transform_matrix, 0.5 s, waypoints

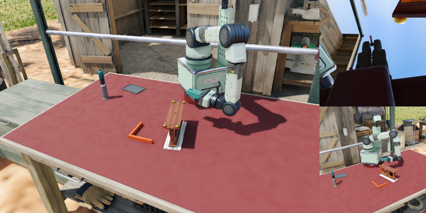R 154 209 174, 60 -79 12, 80 61 -2, 6. Camera 602 1271 760, -22 -84 -50, -95 29 -7
matrix: 0.060 0.795 0.604 0.154 -0.108 0.606 -0.788 0.209 -0.992 -0.018 0.123 0.174; gripper: 0.006

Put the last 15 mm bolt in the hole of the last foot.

matrix: 0.061 0.793 0.607 0.189 -0.109 0.609 -0.785 0.234 -0.992 -0.018 0.123 0.164; gripper: 0.000
